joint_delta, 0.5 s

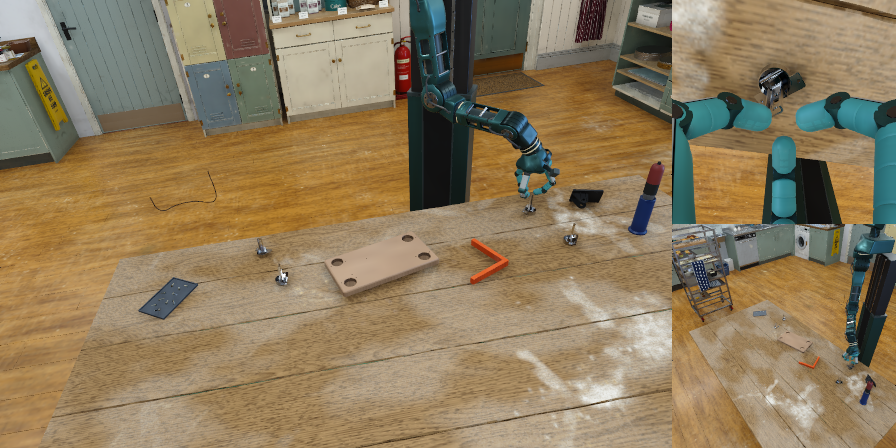R joints -70 2 86 25 -56 138, 172 358 70, 0 0 -100, 23 -97 0, 21, tips 0 -19 137, 16 9 136, -16 9 137. Torso joints 811. Base. Camera 1515 417 870, -72 -41 -56, -43 90 -11

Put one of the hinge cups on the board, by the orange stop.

R503517427524546467501t500500500i500500500m500500500
